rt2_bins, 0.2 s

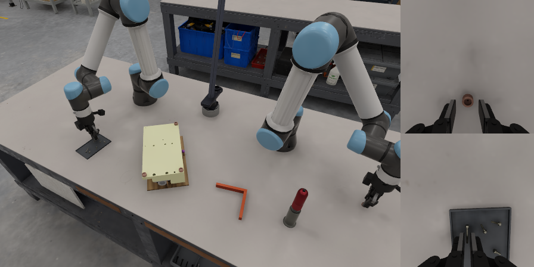R 473 -431 40, 0 0 -100, 19 98 0, 8. L 269 807 43, 0 0 -100, 98 -17 0, 34. Camera 1020 484 911, -63 -35 -69, -46 89 -2

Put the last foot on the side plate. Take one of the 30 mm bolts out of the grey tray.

0 129 129 124 128 128 130 228 129 127 122 128 128 128 154
